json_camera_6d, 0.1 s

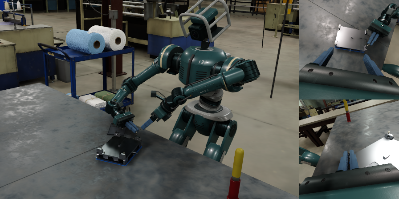R -74 161 1671, 67 56 -49, -69 22 -69, 6. L -6 108 1476, -64 59 50, 40 -30 87, 90. Base. Camera 816, 3 -94 -34
{"right": {"position": [-0.074, 0.161, 1.671], "rotation": [0.278, -0.799, -0.533, -0.687, 0.222, -0.692], "gripper": 0.006}, "left": {"position": [-0.006, 0.108, 1.476], "rotation": [-0.660, -0.750, 0.042, 0.398, -0.303, 0.866], "gripper": 0.090}, "base": [0.000, 0.000, 0.000]}

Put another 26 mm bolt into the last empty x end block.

{"right": {"position": [-0.075, 0.164, 1.672], "rotation": [0.278, -0.799, -0.533, -0.687, 0.222, -0.692], "gripper": 0.000}, "left": {"position": [-0.006, 0.108, 1.476], "rotation": [-0.660, -0.750, 0.042, 0.399, -0.303, 0.866], "gripper": 0.090}, "base": [0.000, 0.000, 0.000]}
